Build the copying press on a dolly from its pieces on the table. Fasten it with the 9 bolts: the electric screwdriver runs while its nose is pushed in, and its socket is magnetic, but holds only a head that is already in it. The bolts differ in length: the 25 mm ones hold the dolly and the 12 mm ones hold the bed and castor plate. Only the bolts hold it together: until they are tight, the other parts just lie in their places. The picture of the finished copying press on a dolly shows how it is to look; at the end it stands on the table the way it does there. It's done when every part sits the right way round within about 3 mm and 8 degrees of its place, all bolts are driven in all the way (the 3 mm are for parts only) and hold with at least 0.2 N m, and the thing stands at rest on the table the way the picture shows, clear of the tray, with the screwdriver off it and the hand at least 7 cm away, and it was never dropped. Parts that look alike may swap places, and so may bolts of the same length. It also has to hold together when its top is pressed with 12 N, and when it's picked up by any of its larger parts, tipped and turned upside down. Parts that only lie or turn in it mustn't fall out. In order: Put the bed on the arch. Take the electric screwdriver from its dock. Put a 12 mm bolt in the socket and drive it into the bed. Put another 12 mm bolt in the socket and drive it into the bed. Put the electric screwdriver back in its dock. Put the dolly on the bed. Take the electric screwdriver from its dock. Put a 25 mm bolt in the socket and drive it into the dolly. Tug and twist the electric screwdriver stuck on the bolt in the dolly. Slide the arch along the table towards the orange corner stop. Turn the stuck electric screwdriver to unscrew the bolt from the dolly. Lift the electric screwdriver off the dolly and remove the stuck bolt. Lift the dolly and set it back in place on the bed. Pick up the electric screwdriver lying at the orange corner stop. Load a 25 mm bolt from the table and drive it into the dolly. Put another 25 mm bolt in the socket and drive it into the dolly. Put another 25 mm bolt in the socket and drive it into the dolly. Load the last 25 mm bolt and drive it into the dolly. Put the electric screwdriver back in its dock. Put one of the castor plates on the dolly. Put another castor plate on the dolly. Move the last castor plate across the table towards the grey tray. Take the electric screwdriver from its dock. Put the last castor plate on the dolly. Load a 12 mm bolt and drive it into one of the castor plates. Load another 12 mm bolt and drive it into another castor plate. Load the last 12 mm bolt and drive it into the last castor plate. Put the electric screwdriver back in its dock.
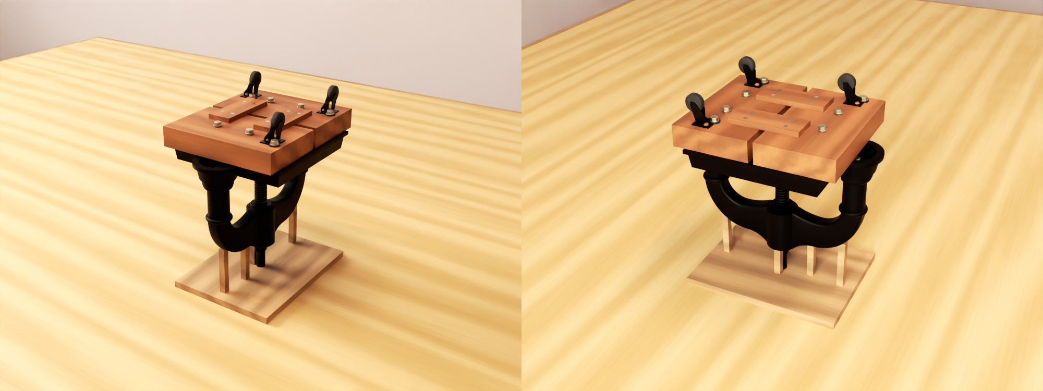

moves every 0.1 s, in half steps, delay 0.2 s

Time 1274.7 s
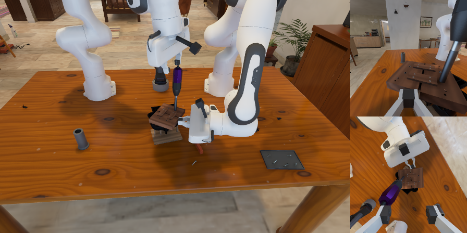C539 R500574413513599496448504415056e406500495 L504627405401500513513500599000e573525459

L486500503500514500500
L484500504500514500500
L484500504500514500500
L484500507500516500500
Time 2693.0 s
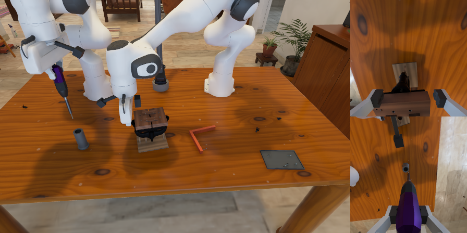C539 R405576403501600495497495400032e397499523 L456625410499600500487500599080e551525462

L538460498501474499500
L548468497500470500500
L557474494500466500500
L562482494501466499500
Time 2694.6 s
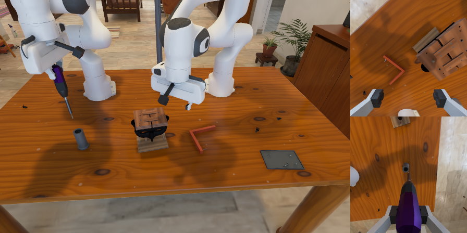C539 R405576403501600495497495400032e397499523 L507608406499600500410499544080e563502495

L568496494499466499500
L568498494500466500500
L568498497500466500500
L568498497500466500500
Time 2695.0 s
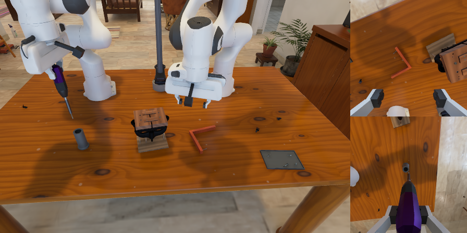C539 R405576403501600495497495400032e397499523 L520608405500600500402500522080e563500500

L568498494501464499500
L565496491501466499500
L564494493500468500500
L558494495499472499500
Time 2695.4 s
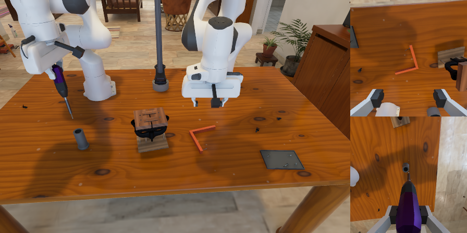C539 R405576403501600495497495400032e397499523 L535607403500600500400500495080e563499504

L547496498500476497500
L534498500501482499500
L523498500500490500500
L511500500500494500500
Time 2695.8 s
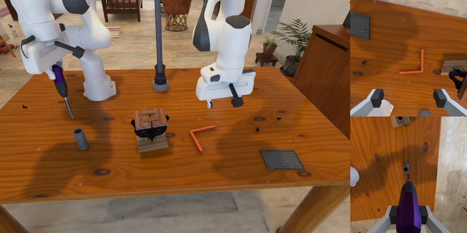C539 R405576403501600495497495400032e397499523 L547606403500600500404500474080e564499506

hold
hold
hold
hold
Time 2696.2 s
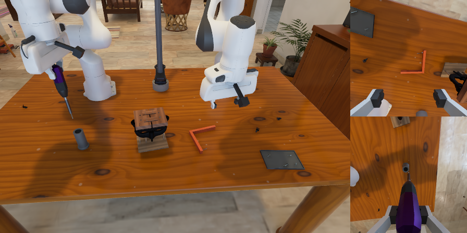C539 R405576403501600495497495400032e397499523 L548606403500600500404500471080e564499506

hold
hold
hold
hold
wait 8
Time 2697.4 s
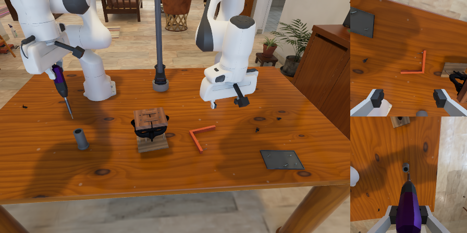C539 R405576403501600495497495400032e397499523 L548606403500600500404500471080e564499506

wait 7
R503498500
R510498501
R520498503
R538496504
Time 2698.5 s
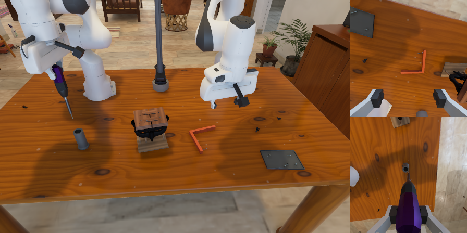C539 R405576403501600495496495400032e397499523 L548606403500600500404500471080e564499506

R557496508501500501500
R576496511
R593496514
R600494515501498499500e513500493
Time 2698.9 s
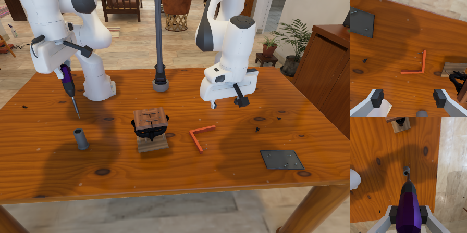C539 R413576404501600496496496400032e398499523 L548606403500600500404500471080e564499506

R603494515503498500500
R603496515503500500500
R606496515
R603494515501500499500
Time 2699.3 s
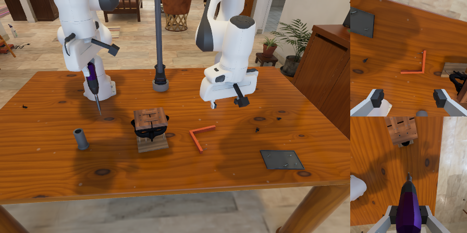C539 R434575407500600497497497400032e400499521 L548606403500600500404500471080e564499506

R599496514
R585496514503498497500
R568496514
R544496510501500499500
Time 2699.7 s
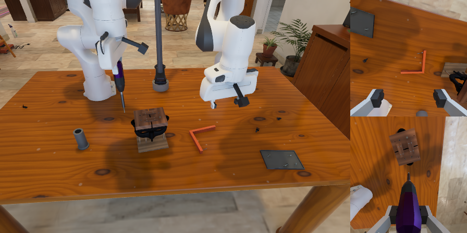C539 R456575410500600498496498400032e401498515 L548606403500600500404500471080e564499506

R525496506
R513498501
R503498500
hold
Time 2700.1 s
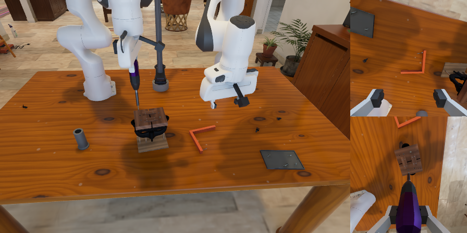C539 R467574412500600499497499400032e402498511 L548606403500600500404500471080e564499506

hold
hold
R500498500
hold
hold
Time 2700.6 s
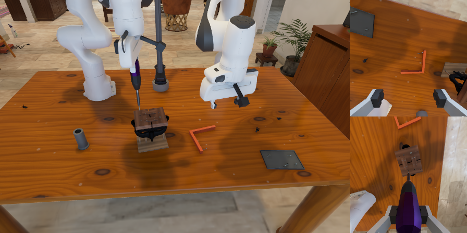C539 R467574412501600499497499400032e402498511 L548606403500600500404500471080e564499506

hold
hold
hold
hold
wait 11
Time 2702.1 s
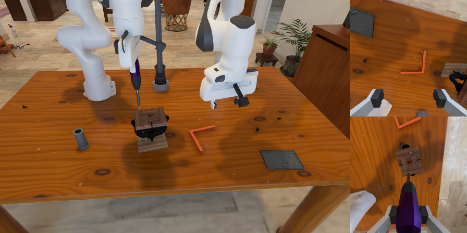C539 R467574412501600499497499400032e402498511 L548606403500600500404500471080e564499506

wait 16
R500500500 L501500499
L506502497500496500500
R500502500 L513506496500490500491
R500506500 L524512493500484500500
R500510500 L534516491500478500500
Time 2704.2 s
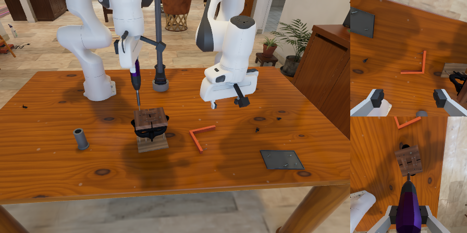C539 R467575412501600499497499400032e402498511 L549606402500600500405500469080e564499506

R500510500 L544522487500472500491
R500508500 L548526483500466500500
R500510500 L552528481500464500491
R499510501 L552526481499464499500
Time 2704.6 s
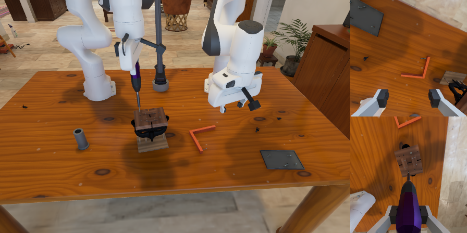C539 R467577412501600499497500400032e402498511 L555609400500600500411500455062e567499503

R499510501 L552526481499464499491
R500508500 L554528483500462500500
R500508500 L554532483499462501491
R500508500 L552532481497464500500
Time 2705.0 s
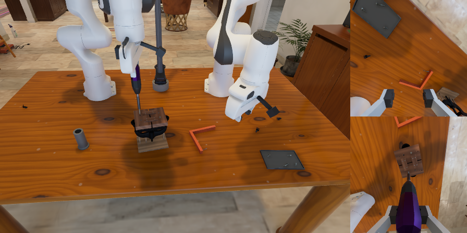C539 R467579412501600499497499400032e402498510 L567615396500600500426500432044e572501496

R500506500 L554532483499464499491
R500504500 L554530483500464500500
L554530486500464500491
R500500500 L554530486500464500500
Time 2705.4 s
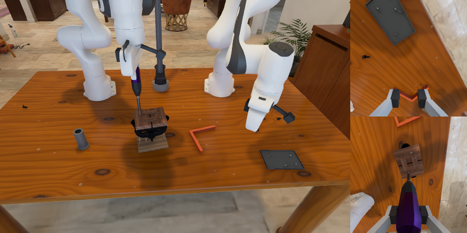C539 R467581412501600499497499400032e403498510 L578622392500600500449500414026e579504489

L551532486500464500494
L551534486499464499500
L551534483499464499500
L551534483500464500500
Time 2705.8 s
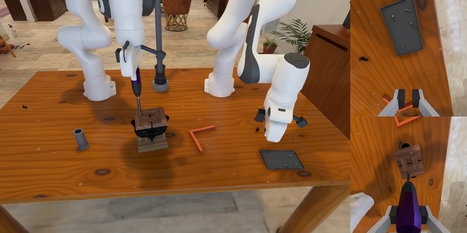C539 R467582412501600499497499400032e403498509 L591630389500600500478500403011e586508481

L549536484500464500500
L548538486499464499500
L548540486499462499500
L547540487500462500500
